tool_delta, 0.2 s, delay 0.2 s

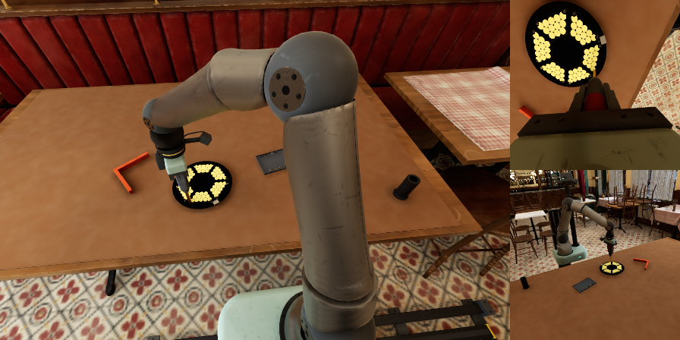R -213 530 400, -4 100 -5, 36 -3 -93, 30. Base. Camera 653, 0 77 64, 100 0 0

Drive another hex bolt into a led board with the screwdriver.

R504497522498499500470 B500500500
